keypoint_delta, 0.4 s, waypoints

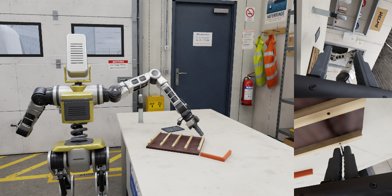R 348 488 1446, 62 77 -11, 31 -11 94, 6. L -565 330 1776, 98 0 20, 0 -100 0, 40. Base. Camera 1301, 0 17 98, 100 0 0

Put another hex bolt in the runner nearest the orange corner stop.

R499505500503499505499500494 L500500500500500500500500500
